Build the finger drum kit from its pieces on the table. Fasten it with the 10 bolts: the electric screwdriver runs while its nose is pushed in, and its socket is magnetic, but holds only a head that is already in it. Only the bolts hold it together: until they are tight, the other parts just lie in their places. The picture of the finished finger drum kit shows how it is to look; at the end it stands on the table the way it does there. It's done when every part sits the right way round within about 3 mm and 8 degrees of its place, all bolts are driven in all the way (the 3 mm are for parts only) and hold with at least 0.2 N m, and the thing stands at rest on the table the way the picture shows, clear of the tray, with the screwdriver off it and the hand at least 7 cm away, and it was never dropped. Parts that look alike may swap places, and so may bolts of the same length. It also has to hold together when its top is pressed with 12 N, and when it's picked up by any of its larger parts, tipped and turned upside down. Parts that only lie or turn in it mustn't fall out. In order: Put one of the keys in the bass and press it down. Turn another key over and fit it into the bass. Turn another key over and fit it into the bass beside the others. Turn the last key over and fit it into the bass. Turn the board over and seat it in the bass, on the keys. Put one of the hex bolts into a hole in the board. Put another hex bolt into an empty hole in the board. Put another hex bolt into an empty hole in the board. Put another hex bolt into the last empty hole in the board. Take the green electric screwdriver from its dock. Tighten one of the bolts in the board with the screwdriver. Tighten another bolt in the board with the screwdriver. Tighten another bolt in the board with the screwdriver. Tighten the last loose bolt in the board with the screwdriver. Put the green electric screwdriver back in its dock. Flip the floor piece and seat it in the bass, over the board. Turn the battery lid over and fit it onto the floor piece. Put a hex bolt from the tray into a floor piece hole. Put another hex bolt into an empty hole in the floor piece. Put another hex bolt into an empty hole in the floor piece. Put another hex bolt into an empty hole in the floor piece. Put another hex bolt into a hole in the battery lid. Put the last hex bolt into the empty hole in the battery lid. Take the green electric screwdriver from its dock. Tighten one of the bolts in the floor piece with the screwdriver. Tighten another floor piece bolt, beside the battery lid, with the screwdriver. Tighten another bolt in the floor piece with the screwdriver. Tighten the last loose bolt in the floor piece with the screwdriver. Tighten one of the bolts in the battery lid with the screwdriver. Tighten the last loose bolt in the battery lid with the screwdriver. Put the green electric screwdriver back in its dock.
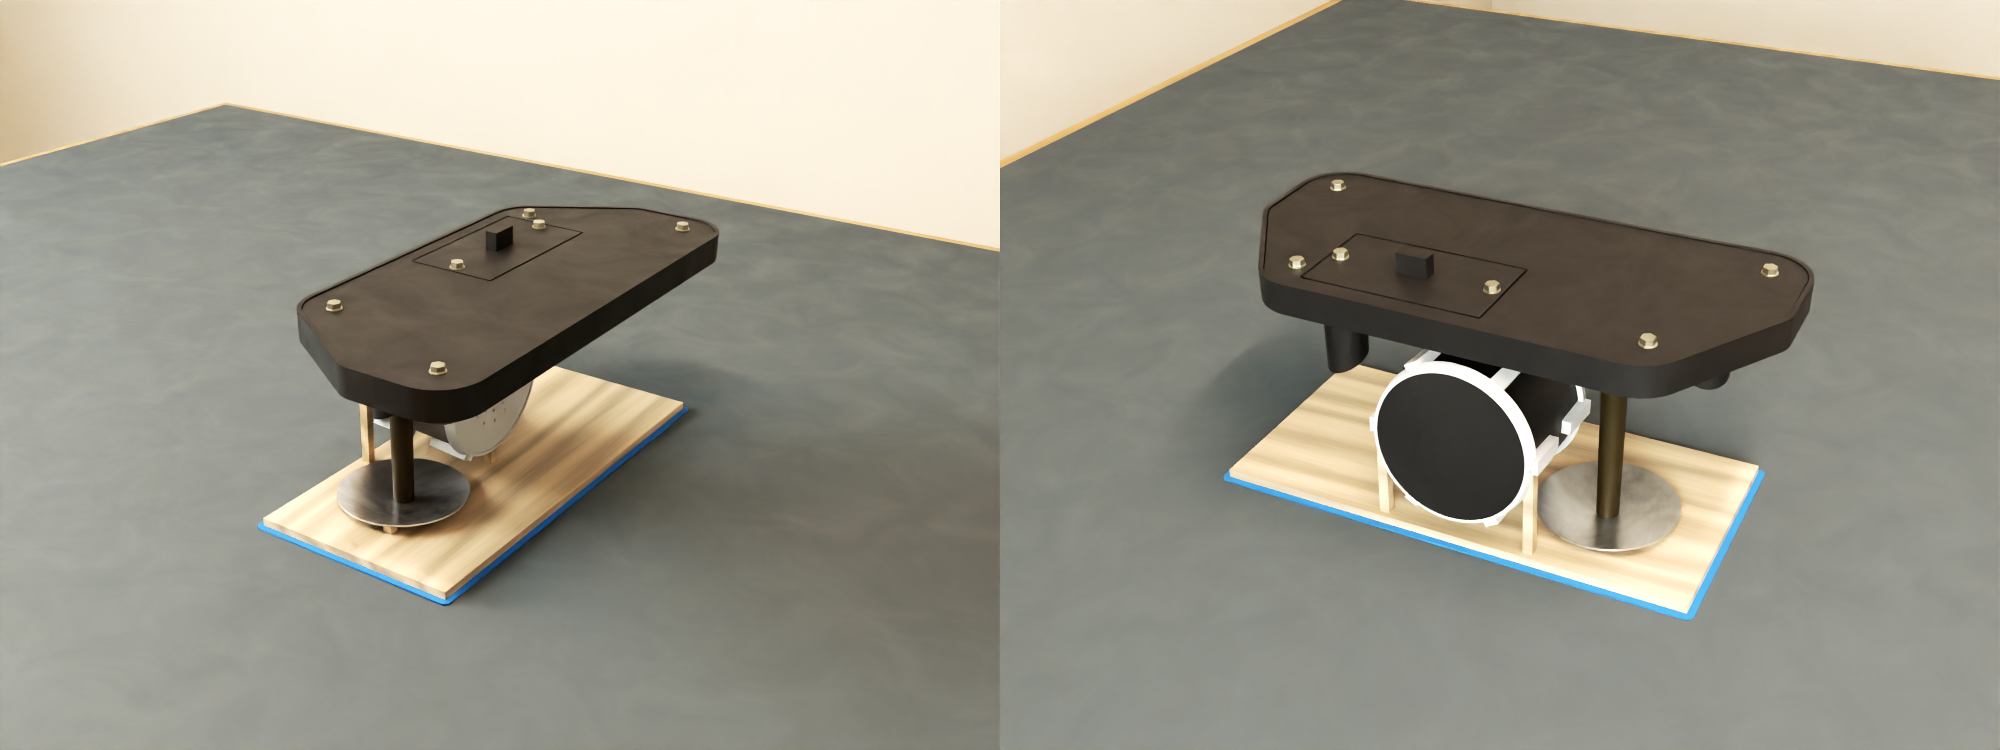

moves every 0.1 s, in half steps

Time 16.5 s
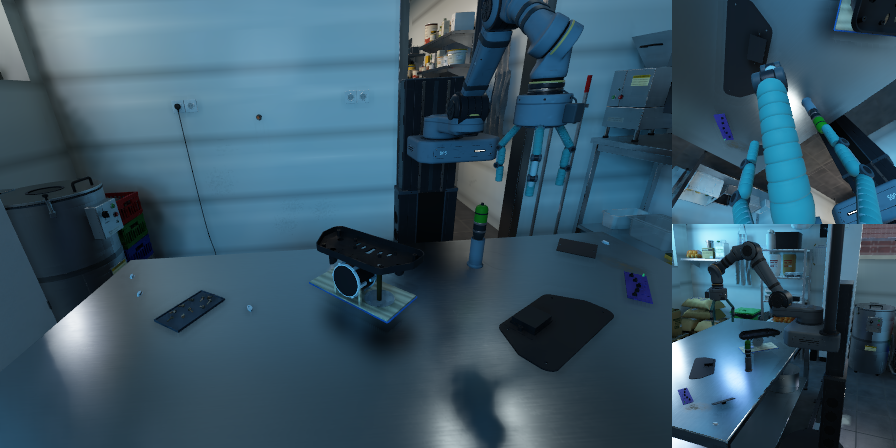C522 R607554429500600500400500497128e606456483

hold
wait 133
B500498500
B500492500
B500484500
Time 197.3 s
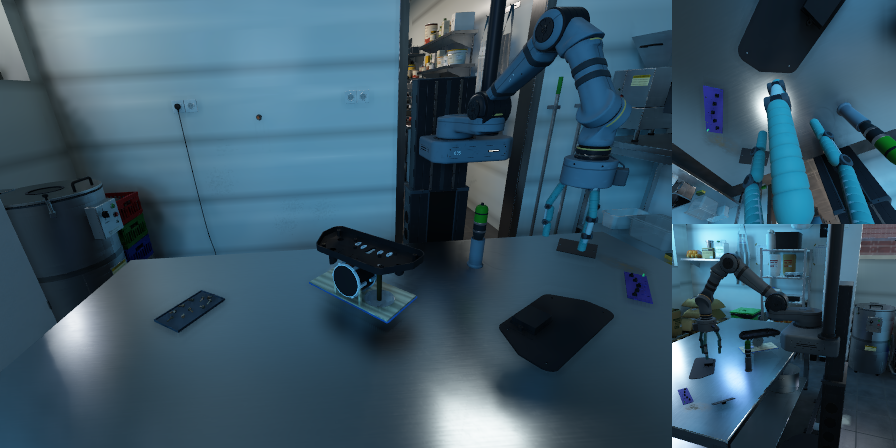C522 R645590434499600501406499465090e634470471

R600514491
R600516491498498498500
R600516491
R600518491500498498500
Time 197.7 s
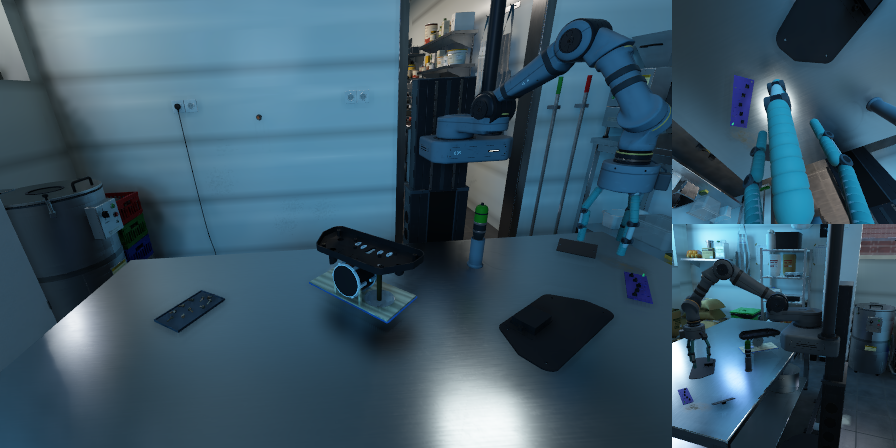C522 R667593432499600500407499463090e649477470

R600522491
R596528490500498498500
R592538490498498498500
R584546490498496498500
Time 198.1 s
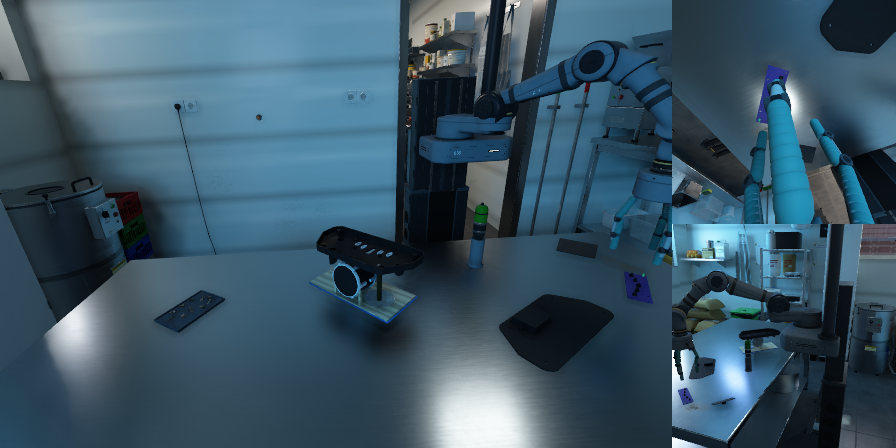C522 R688600430499600501407500462090e662489470

R560554492
R534560495
R513554495
R503542495
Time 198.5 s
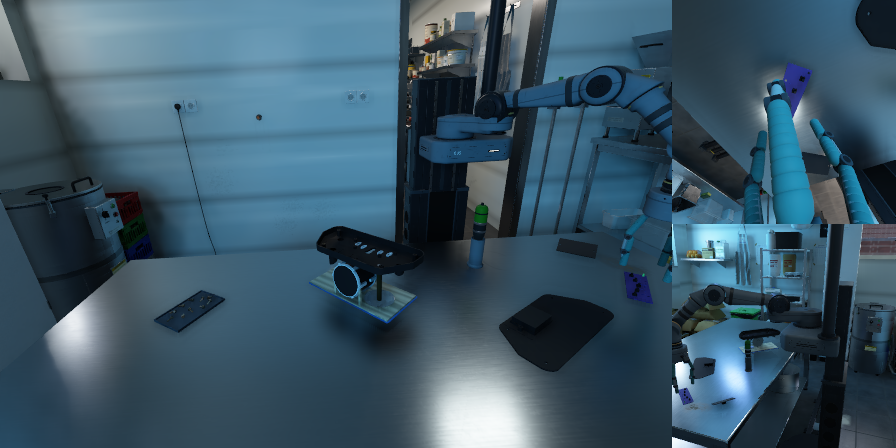C522 R694612429499600501408500461090e669503469

R500526498
hold
hold
hold
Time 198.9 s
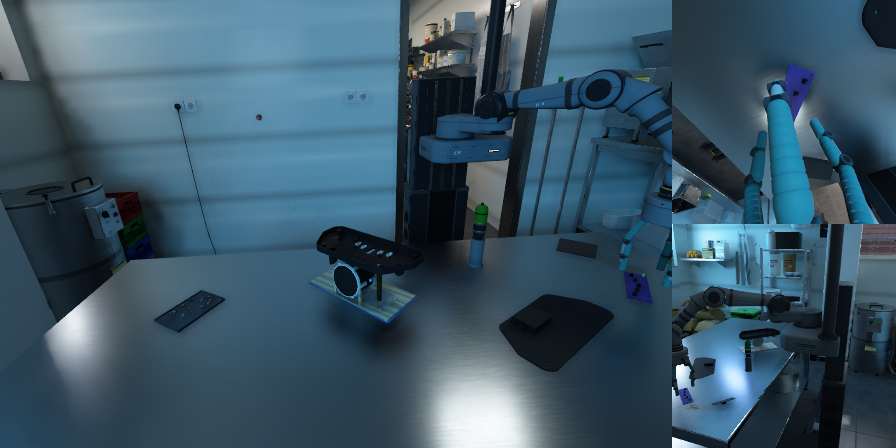C522 R694614429500600500408500461090e669505469

hold
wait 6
R500500500500500500488
R500512500
R498530500
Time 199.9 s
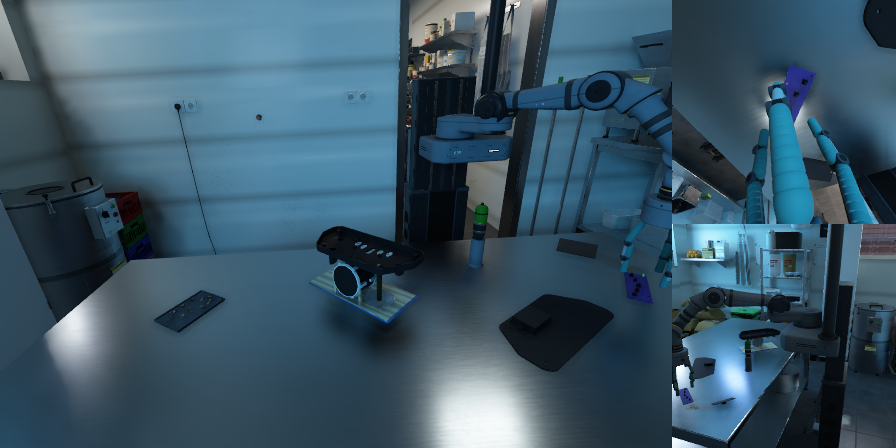C522 R694616429500600500408500461078e669505469

R498538502
R500536500
R500524500
hold
